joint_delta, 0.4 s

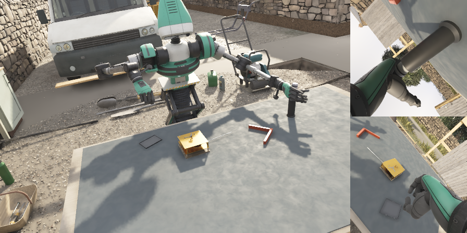R joints 87 83 -66 117 84 -65 16, 499 -300 993, 0 0 -100, 94 34 1, 3, tips 18 34 107, 18 60 108, 6 43 74, -10 41 66, -21 39 60. L joints 29 54 -17 77 -17 -8 -18, 679 545 900, 71 71 -5, -70 71 8, 96, tips 15 13 123, 21 -105 124, 4 -106 126, -12 -106 122, -28 -103 103. Torso joints 207. Base. Camera 1747 -413 1563, -86 17 -47, 26 96 -14

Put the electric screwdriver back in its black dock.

R500501500501500500500499t500500500i500500500m499500500r500499499l500501499 L470505519533497483503500t500500500i500500500m500500500r500498500l500498499 B500500500
